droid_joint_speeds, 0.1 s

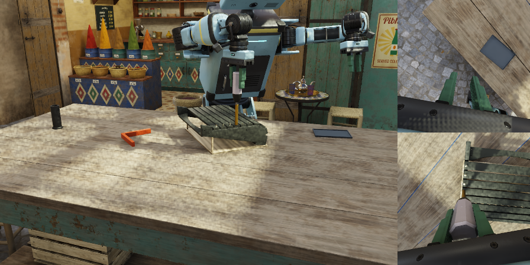R joints 122 26 -81 57 87 -101 97, 649 -246 253, 1 -1 -100, -92 -40 -1, 34. L joints 128 72 -87 115 88 -89 43, 485 371 255, 26 0 -96, 0 -100 0, 26. Torso joints 398. Base. Camera 1850 -704 498, -92 24 -32, 25 97 -1

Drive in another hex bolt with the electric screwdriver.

[0.00, 0.00, 0.00, 0.00, 0.00, 0.00, 0.00, 1.00, 0.00, 0.00, 0.00, 0.00, 0.00, 0.00, 0.00, 0.76, 0.000, 0.000, 0.000, 0.00]
